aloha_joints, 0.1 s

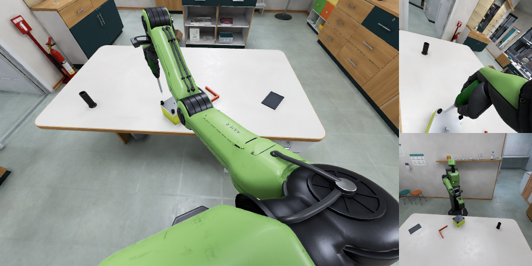R joints 65 -8 61 -90 -6, 729 -68 1072, 0 -1 -100, 98 20 0, 28, tips 15 24 124, 24 67 125, 5 67 125, -10 43 56. Torso joints 692. Base. Head -22 56. Camera 112 -26 1435, 52 -21 -83, -38 -93 0
[1.138, -0.134, 1.067, -1.567, -0.106, 0.29, 0.015, 0.024, 0.124, 0.024, 0.067, 0.125, 0.005, 0.067, 0.125, -0.010, 0.043, 0.056, 0.692, 0.000, 0.000, 0.000, -0.386, 0.977]

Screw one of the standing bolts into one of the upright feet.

[1.141, -0.139, 1.072, -1.575, -0.107, 0.13, 0.018, 0.056, 0.112, 0.021, 0.050, 0.119, 0.006, 0.052, 0.119, -0.010, 0.042, 0.056, 0.692, 0.000, 0.000, 0.000, -0.385, 0.975]
